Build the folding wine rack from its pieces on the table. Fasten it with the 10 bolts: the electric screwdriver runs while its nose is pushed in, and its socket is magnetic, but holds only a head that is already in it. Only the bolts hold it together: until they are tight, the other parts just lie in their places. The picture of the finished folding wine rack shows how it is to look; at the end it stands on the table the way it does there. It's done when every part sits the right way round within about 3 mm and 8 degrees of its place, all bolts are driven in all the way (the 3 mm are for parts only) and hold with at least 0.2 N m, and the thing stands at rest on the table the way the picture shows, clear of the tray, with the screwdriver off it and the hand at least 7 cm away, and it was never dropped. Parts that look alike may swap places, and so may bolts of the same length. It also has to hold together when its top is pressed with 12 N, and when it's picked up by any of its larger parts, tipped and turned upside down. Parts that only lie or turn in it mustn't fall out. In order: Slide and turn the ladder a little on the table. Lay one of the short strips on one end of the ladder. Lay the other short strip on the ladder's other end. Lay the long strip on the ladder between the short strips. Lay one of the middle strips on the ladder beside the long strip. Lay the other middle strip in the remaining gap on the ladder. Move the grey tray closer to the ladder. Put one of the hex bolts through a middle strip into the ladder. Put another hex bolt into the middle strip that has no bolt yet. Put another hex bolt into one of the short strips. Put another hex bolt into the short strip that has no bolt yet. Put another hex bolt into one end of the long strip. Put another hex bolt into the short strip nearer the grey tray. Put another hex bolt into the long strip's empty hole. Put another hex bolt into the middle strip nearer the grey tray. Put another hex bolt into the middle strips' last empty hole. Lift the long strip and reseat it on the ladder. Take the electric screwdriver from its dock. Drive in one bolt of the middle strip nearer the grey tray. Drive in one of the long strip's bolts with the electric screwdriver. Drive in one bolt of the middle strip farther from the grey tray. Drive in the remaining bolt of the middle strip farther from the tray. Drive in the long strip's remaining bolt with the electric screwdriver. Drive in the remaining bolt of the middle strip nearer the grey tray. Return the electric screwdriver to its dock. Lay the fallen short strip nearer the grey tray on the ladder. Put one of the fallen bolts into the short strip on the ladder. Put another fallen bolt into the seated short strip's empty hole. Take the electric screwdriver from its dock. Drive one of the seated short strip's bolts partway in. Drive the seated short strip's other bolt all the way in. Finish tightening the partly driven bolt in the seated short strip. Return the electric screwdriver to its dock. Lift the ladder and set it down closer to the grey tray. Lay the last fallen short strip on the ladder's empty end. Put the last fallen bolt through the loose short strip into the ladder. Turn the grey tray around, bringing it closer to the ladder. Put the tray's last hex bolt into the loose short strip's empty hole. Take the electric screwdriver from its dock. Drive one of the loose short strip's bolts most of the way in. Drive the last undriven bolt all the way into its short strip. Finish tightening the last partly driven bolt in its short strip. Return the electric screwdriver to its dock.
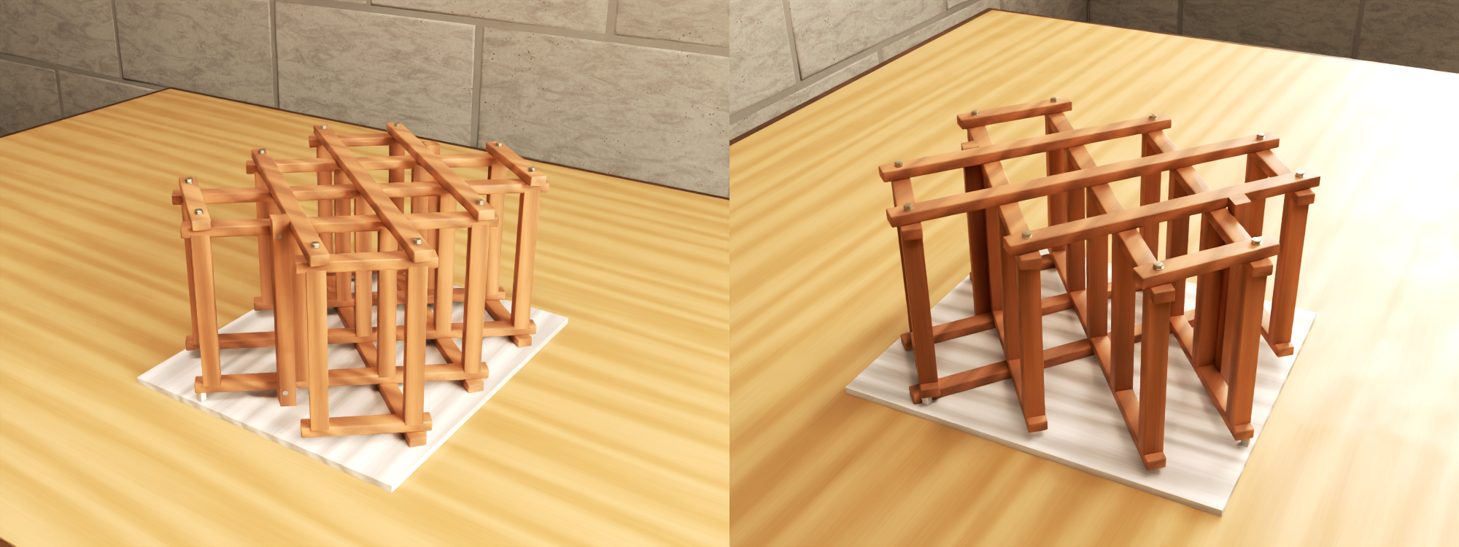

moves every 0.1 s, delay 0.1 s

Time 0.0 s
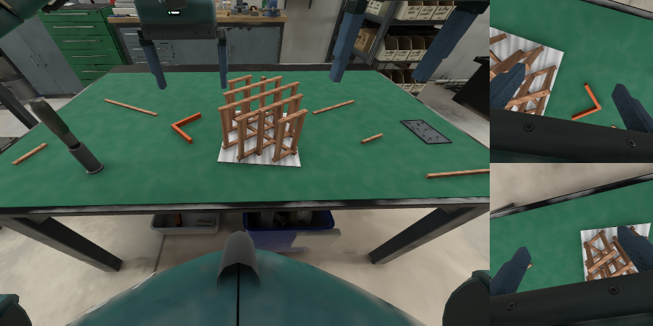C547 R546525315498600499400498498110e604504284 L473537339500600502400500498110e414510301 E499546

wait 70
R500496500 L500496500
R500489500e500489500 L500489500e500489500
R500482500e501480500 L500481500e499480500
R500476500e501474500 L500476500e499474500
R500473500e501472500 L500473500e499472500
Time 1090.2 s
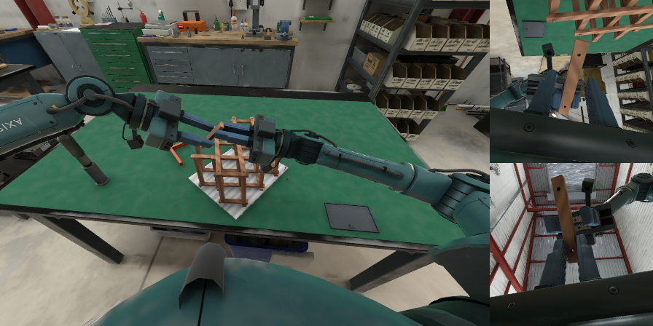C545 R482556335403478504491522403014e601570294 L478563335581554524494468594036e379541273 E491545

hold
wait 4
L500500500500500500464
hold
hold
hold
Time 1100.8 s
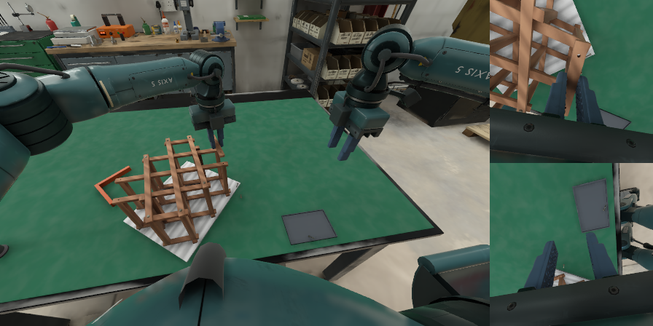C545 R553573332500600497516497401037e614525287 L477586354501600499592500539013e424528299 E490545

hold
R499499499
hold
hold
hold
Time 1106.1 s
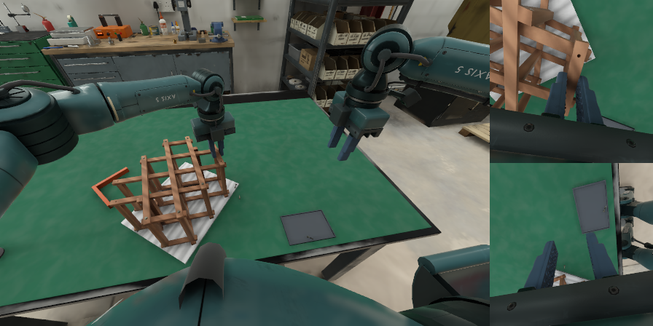C545 R553573332500600498516498401037e615525287 L477595354501600499592499539013e425533301 E491545

L500501500
hold
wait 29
L500501500500500500521
hold
hold
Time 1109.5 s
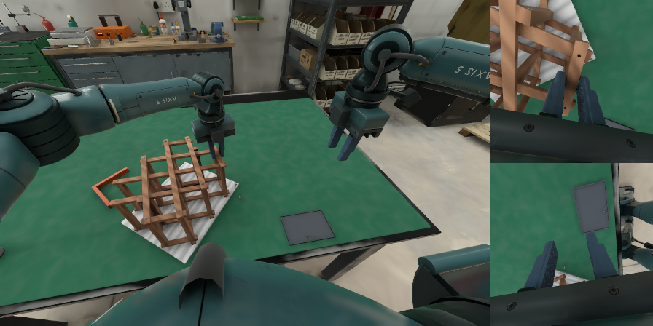C545 R553573332500600498516498401037e615525287 L477596354501600499592499539021e425534301 E491545

hold
hold
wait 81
L500499500
L500497500
L500494500
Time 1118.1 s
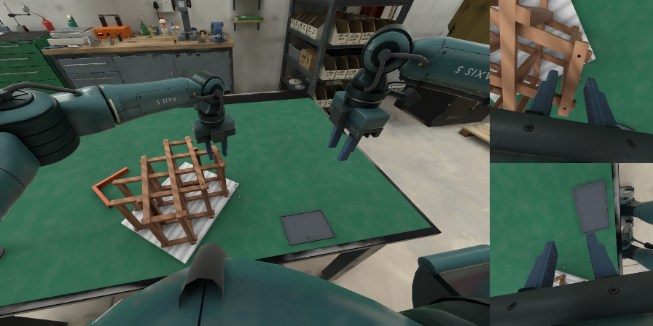C545 R553573332500600498516498401037e615525287 L477596354501600499592499539034e425534301 E491545

L500487500
L500480500
L500476500
L500476500
L500481500
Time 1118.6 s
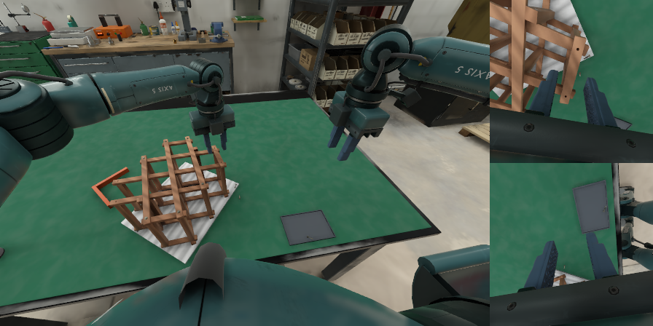C545 R553573332500600498516498401037e615525287 L477588354501600499592499539034e425530301 E491545

L500487500
L500494500
hold
hold
hold
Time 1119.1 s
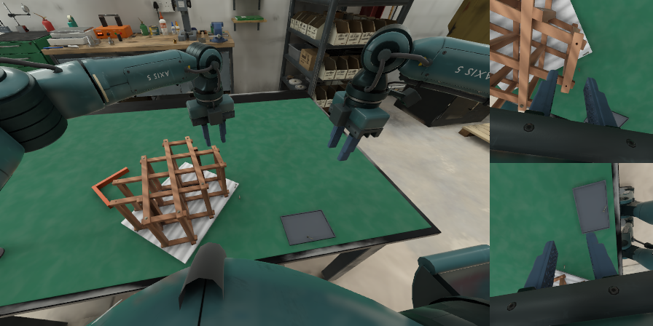C545 R553573332500600498516498401037e615525287 L477582354501600499592499539034e425527300 E491545

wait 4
B499498500
B498493500
B497486500
B496480500
B495476500
B494472500
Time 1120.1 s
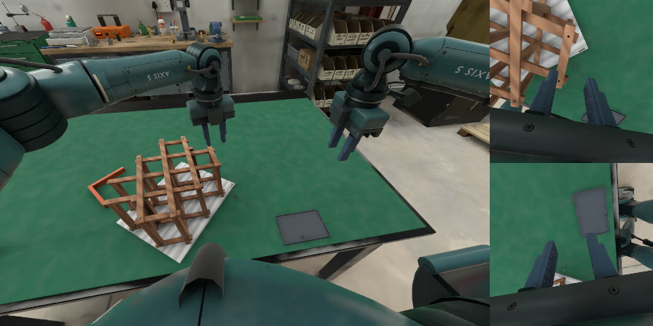C545 R553573332500600498516498401037e615525287 L477582354501600499592499539034e425527300 E491545

B493468500
B492465500
B492464500
B492463500
B492464501
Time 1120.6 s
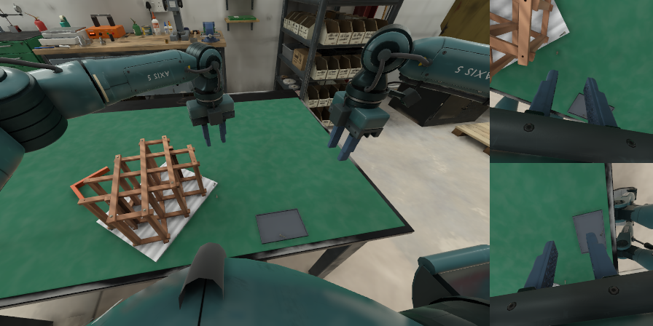C545 R553573332500600498516498401037e615525287 L477582354501600499592499539034e425527300 E491545

B492466500
B492467500
B493471500
B495475500
B496480500
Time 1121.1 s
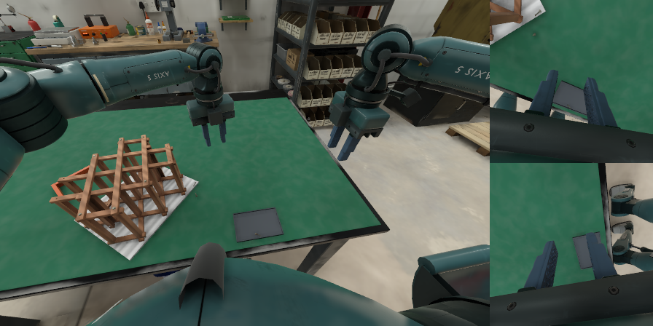C545 R553573332500600498516498401037e616525287 L477582354501600499592499539034e426527300 E491545

B497485500
B498491500
hold
hold
hold
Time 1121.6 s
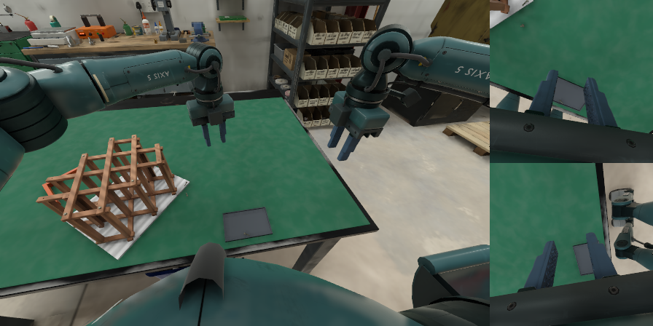C545 R553573332500600498516498401037e615525288 L477582354501600499592499539034e425527300 E491545

hold
hold
hold
hold
hold
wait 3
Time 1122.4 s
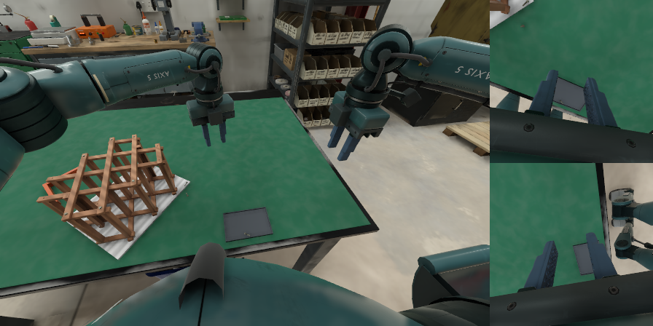C545 R553573332500600498516498401037e615525287 L477582354501600499592499539034e425527300 E491545

hold
E503500
E519500
E541500
E557500
E554500
hold
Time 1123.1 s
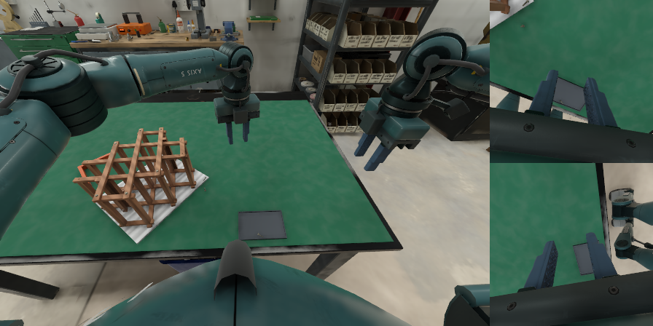C545 R569573321500600498500498400037e623525268 L497582356501600499597499523034e438527311 E500545

hold
hold
hold
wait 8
L499501500501500500496
L497505498503498502500
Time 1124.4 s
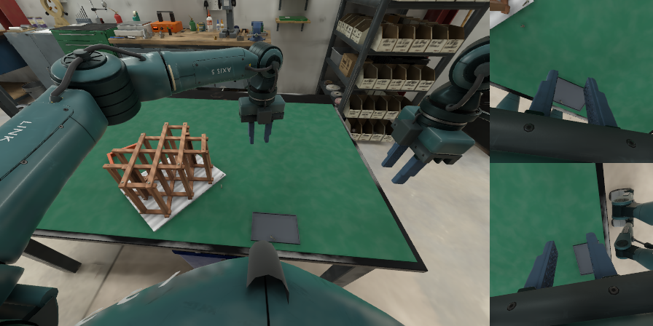C545 R577573315500600498491498400037e626525256 L509582355501600499599499515034e445527316 E505545

L492512496507496504500
L485523494512493507500
L478532492518490510500
L474537490522488511500
L472539488524488511500
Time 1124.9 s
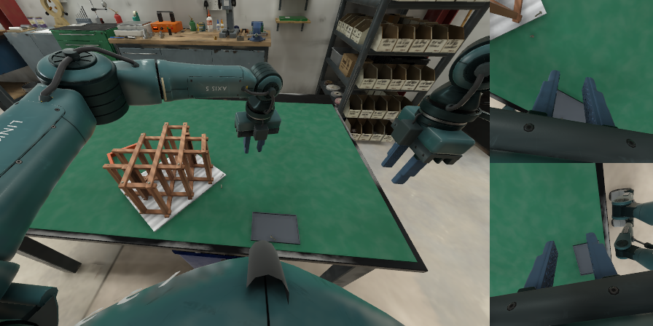C545 R577573315500600498491498400037e626525256 L503591353490598516597505525030e440526316 E505545

L472540487525488510500
L472539488526488510500
L472538488528488509500
L475536491526490507500
L482534495518494504500e512532500
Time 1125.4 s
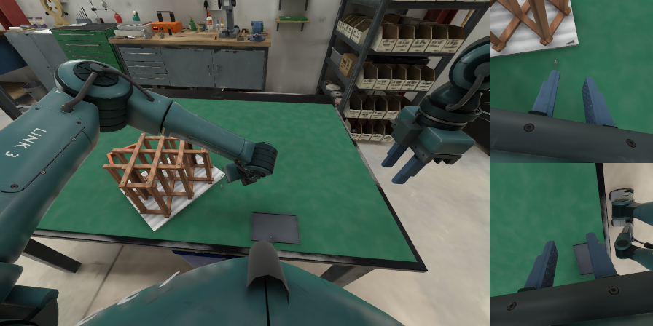C545 R577573315500600498491498400037e626525256 L488612346467577554588505548030e443531317 E505545

Re500500500 L487531500509497502500e501534499
L490527504503499501500
L493520507
L497516504500500500500
L499508503
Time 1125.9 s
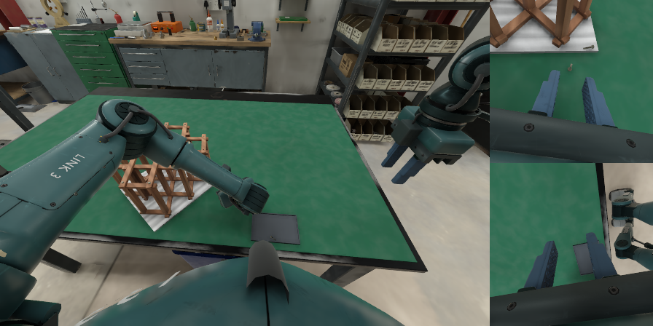C545 R577573315500600498491498400037e626525256 L481628347460566564585499553030e445546316 E505545

hold
hold
hold
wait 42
L500500500500500500470
L499501501
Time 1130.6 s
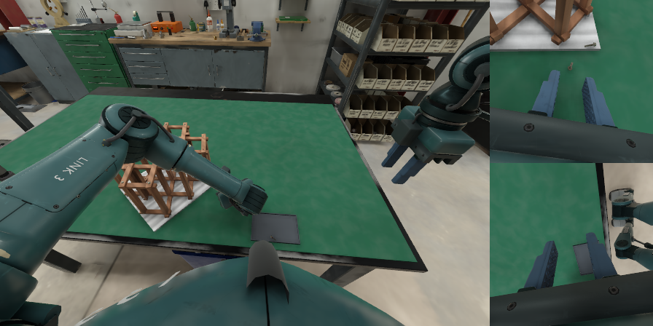C545 R577573315500600498491498400037e626525256 L481630347460566564585499553030e445547316 E505545

L498502502
L497504503
L497505503
L497506503
L497506503
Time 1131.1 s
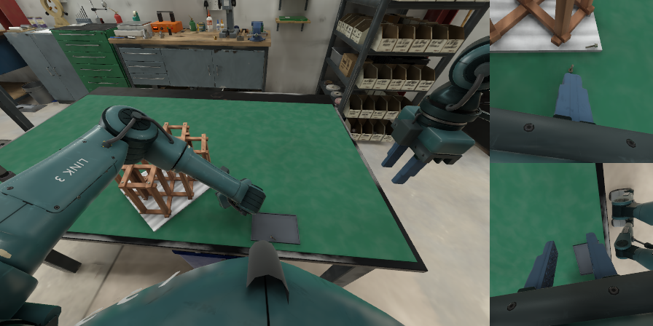C545 R577573315500600498491498400037e626525256 L480632349460566564585499553000e445548316 E505545

L497506503
L498506503
L499505503
L499503503
L498502503
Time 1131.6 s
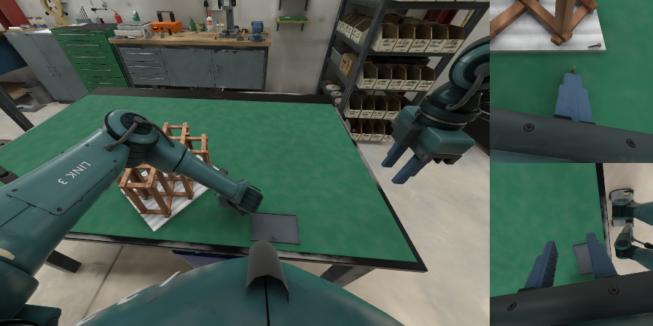C545 R577573315500600498491498400037e626525256 L479635350460566564585499553000e444550316 E505545

L498501503
L498501503
L498500503
L498500502
L498500502
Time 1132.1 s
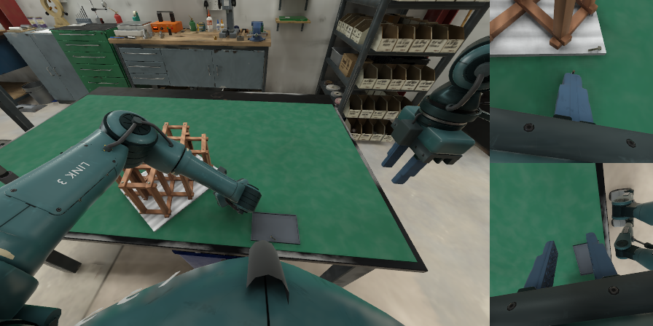C545 R577573315500600498491498400037e626525256 L478635352460566564585499553000e444550316 E505545

L498500503
L498500503
L499500503
L499500502
L498500502
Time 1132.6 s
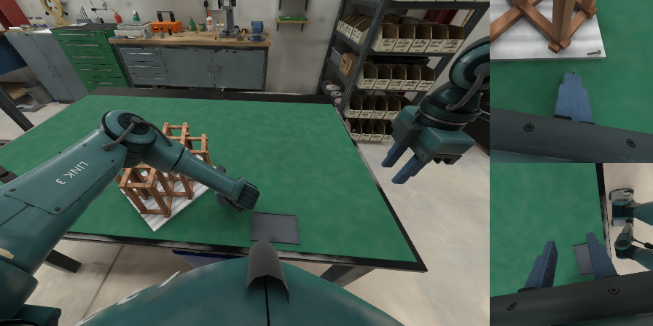C545 R577573315500600498491498400037e626525256 L477635353460566564585499553000e443550316 E505545

L498500502
hold
L500500501
hold
hold
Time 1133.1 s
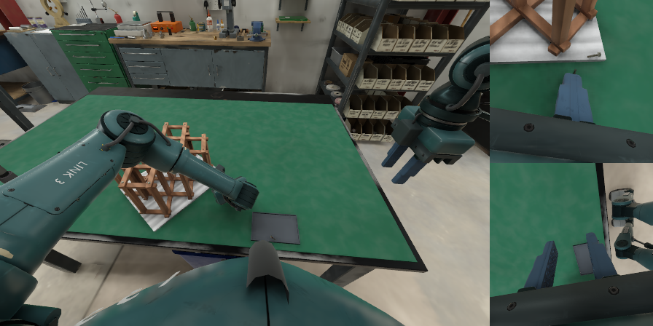C545 R577573315500600498491498400037e626525256 L476635354460566564585499553000e442550316 E505545

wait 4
L500500500500500500518
L501499499
L502497498
L503495495500500501500
L504493493
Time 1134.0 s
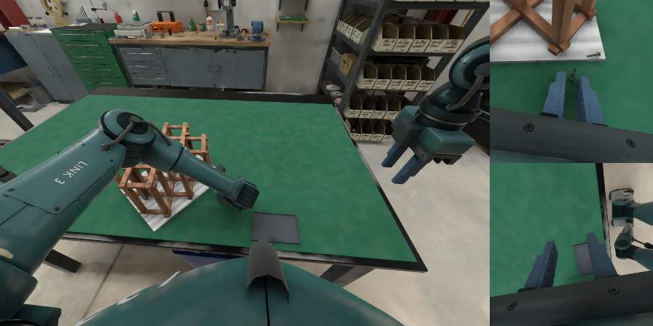C545 R577573315500600498491498400037e626525256 L476635354460566564585499553015e443549316 E505545

L506491491
L507490491
L505493493
L503496496
L501499498
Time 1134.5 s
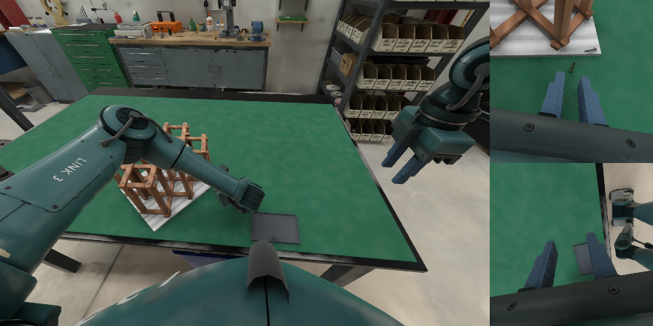C545 R577573315500600498491498400037e626525256 L479631350460565564585499553018e444547316 E505545

hold
hold
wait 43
L499500500500500500496
L498500502500502500500
L497501506500506499500
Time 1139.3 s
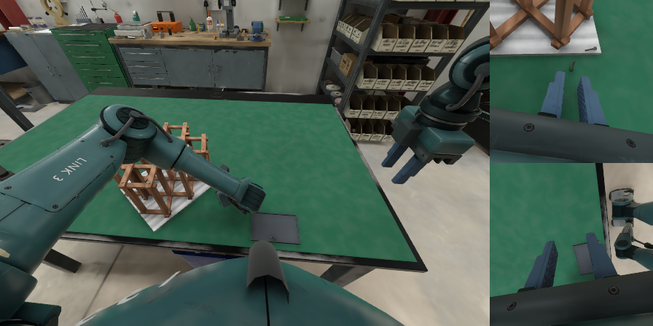C545 R577573315500600498491498400037e626525256 L480630349460565564585500553018e444547316 E505545

L494503510500511499500
L493504512500513500500
L493505511500513500500e488492500
L494506509500509500500
L496507507e492504499
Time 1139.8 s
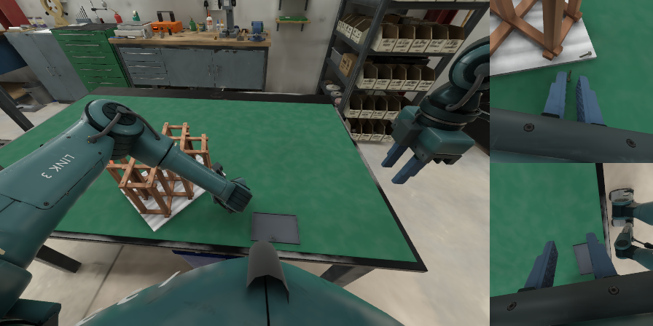C545 R577573315500600498491498400037e626525256 L477632353471565570592499539014e438545316 E505545

L498507504500501500500
L499504502e492509499
hold
hold
hold
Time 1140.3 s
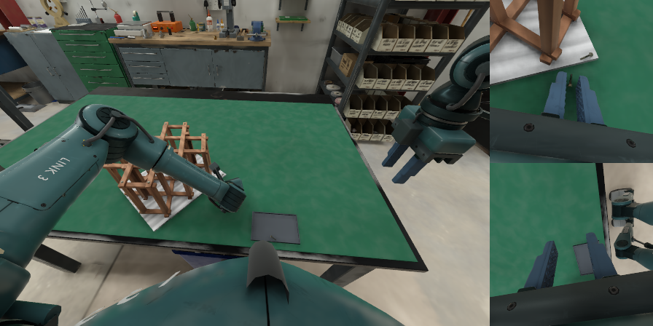C545 R577572315500600498491498400037e626525256 L475634356475565571594499534014e435547316 E505545

hold
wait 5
L500501500
L500503501
L500503501
L500503500
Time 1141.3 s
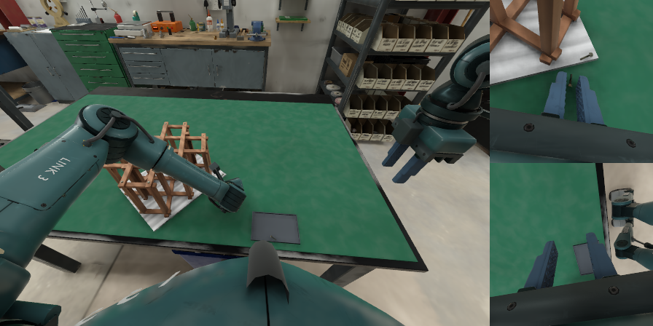C545 R577572315500600498491498400037e626525256 L475634356475565571594499534014e435547316 E505545

L500503499
L500503500
L500503500
L500500500
hold
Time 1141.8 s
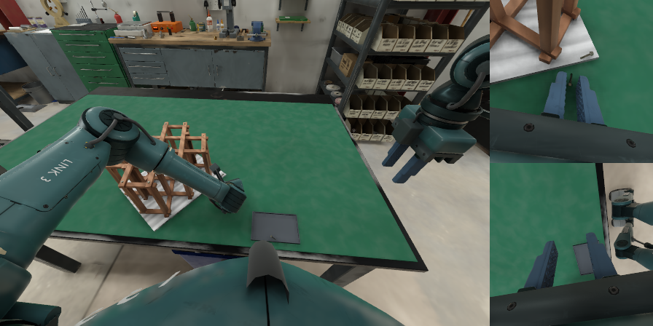C545 R577572315500600498491498400037e626525257 L475635356475565572594499534014e435548316 E505545

hold
hold
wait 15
L500500500500500500486
hold
hold
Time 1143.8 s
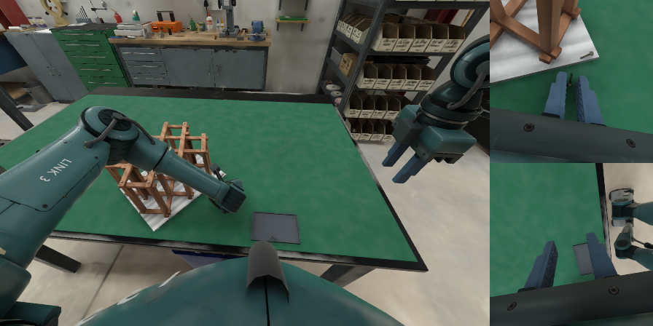C545 R577572315500600498491498400037e626525256 L475635356475565571594499534009e435548316 E505545

hold
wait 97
L501499498
L502497495
L504492489
L506488483
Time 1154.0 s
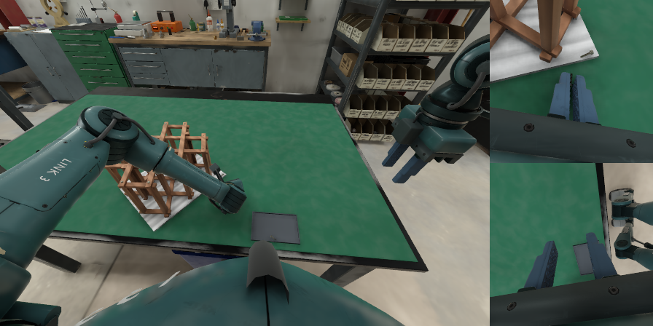C545 R577572315500600498491498400037e626525256 L476635355475565571594499534006e435548316 E505545

L507485479
L507484480499500500500
L506482484497502503500
L504480489494504507500
L500478495488508513500e504473501
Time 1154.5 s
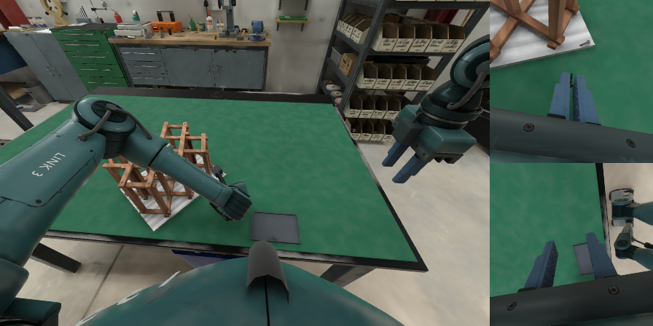C545 R577572315500600498491498400037e626525256 L479627345475566571595501532006e435544316 E505545

Re500500500 L497476500483511519500
L496475503481513520500
L496476502480514518500
L496473503480514516500
L496474503480514516500
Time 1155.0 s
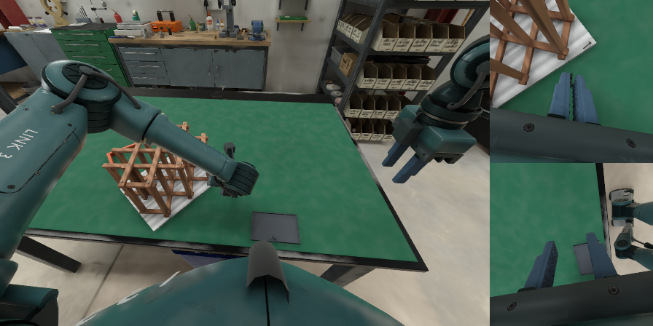C545 R577572315500600498491498400037e626525256 L478613345466575556593536507006e436529316 E505545

L496474503480515515500
L496474503479515514500
L496474503479515513500
L496474503479516512500
L497474503478517511500
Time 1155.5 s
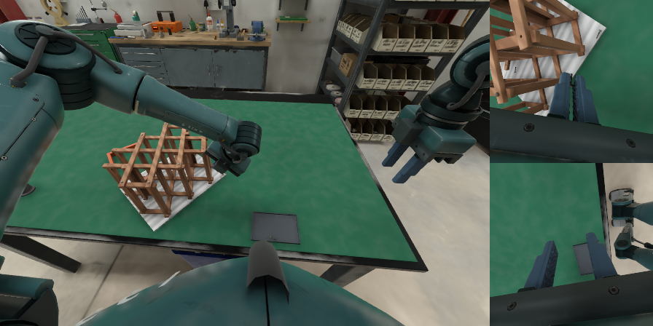C545 R577572315500600498491498400037e626525256 L476599347457583537577555467006e435518314 E505545

L496474503478517510500
L496476504478517509500
L494478506477516507500
L492482511476517506500
L490487515477517505500
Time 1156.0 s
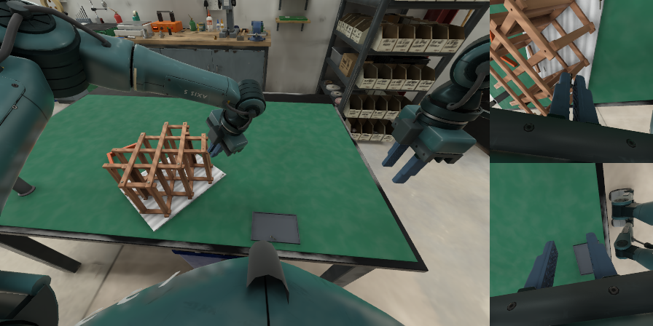C545 R577572315500600498491498400037e626525256 L473586349451585516551544426006e435514313 E505545

L488490518477518504500
L487492519477518503500
L488496517478516502500
L490500515481513501500
L494506509489508501500
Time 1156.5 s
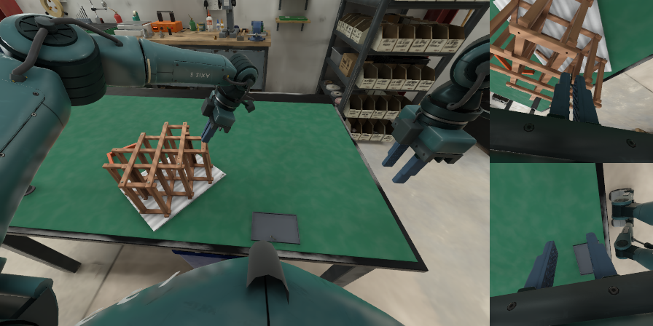C545 R577572315500600498491498400037e626525256 L468581358447585498525513404006e439518314 E505545

L497510505
L499512502
L499512501
L500510501
L500506500
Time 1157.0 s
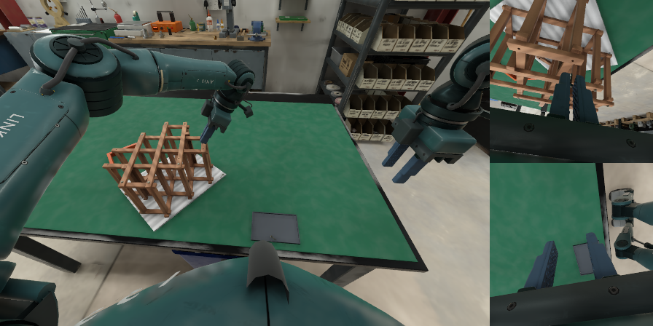C545 R577572315500600498491498400037e626525256 L466586361445583492515500401006e442523315 E505545

hold
L500500500
hold
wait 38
L500502500
L500504500
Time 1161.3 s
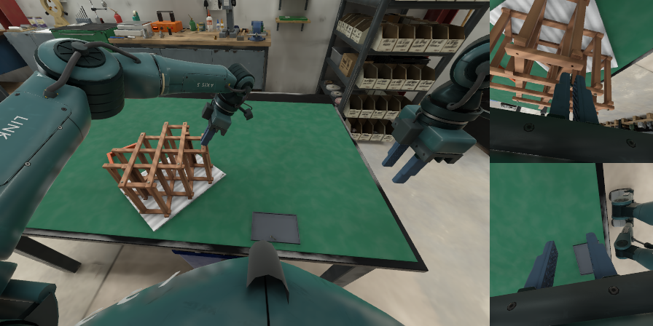C545 R577572315500600498491498400037e626525256 L466587362445583492515500401006e442524316 E505545

L500506501500500501500
L500505501
L500504500
L500504500
L500503500
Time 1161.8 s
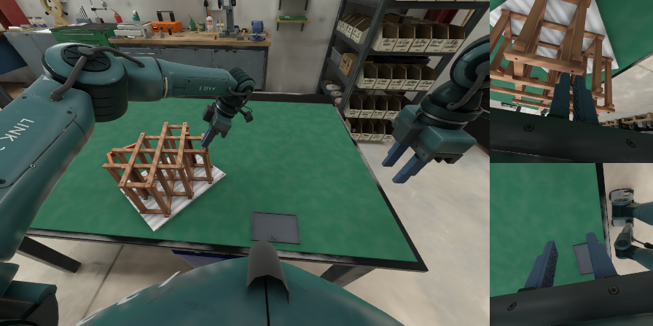C545 R577572315500600498491498400037e626525256 L466589362445583492515500401006e442525316 E505545

L501502500
L501502500
L500503500
L500503500
L500502500
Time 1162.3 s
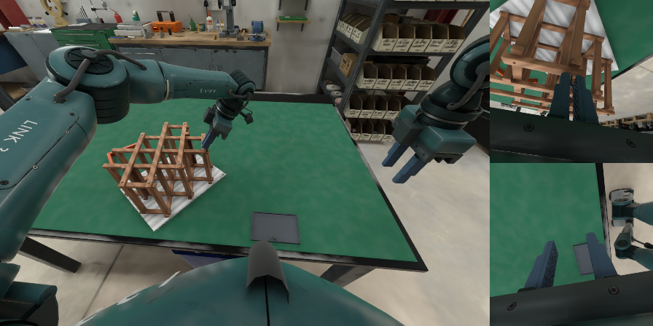C545 R577572315500600498491498400037e626525256 L466591362445583492515500401006e443526316 E505545

L500502500
L500502500500500499500
L499502500500500498500
hold
L500501500
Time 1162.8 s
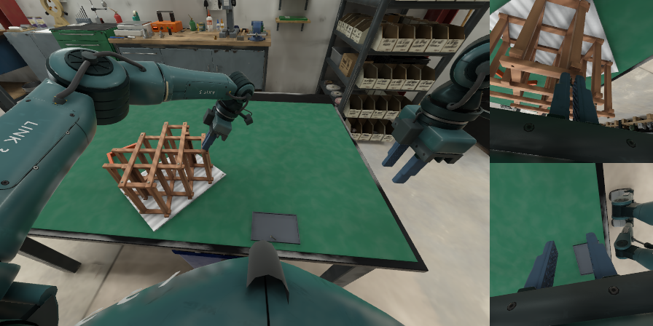C545 R577572315500600498491498400037e626525256 L466592362446584492515500401006e442526316 E505545

L501502500
L500503500
hold
hold
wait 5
L500502500500500500514
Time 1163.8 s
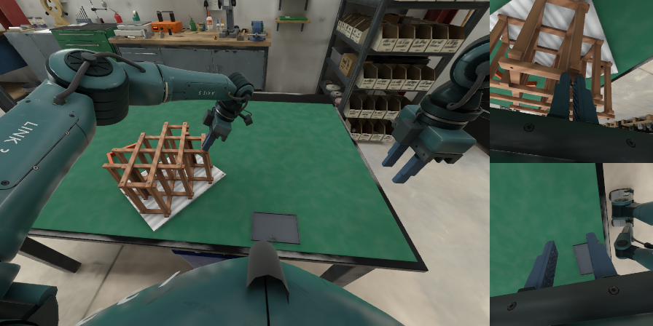C545 R577572315500600498491498400037e626525256 L466593362446584492515500401006e442527316 E505545

L500502500500500500510
hold
hold
L500499500
hold
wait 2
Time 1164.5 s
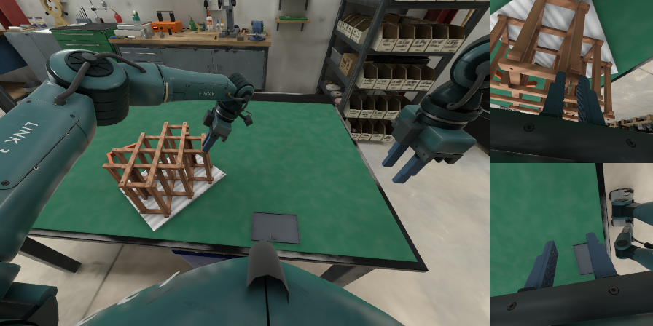C545 R577572315500600498491498400037e626525256 L466593362446584492515500401016e442527316 E505545

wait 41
L500499500
L501497500
L503493501
L505486501
L506480500
L503477497
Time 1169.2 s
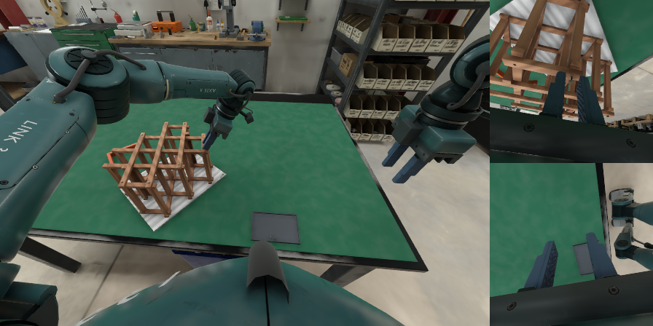C545 R577572315500600498491498400037e626525256 L467590362446584492515500401016e443525316 E505545

L497479492500500498500e488481496
L487483484501501492500
L477487477501502486500
L471489471501502484500
L468490468501501484500
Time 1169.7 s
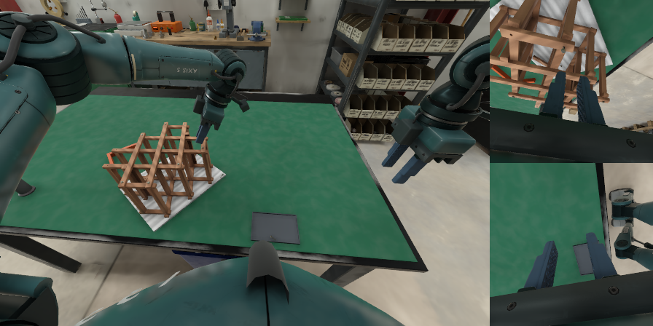C545 R577572315499600498491498400037e626525256 L464581357452588493514500401016e429516313 E505545

L467491467502501485500
L467491468502501485500
L466491468501502485500
L466491468501502485500
L469491471502502486500
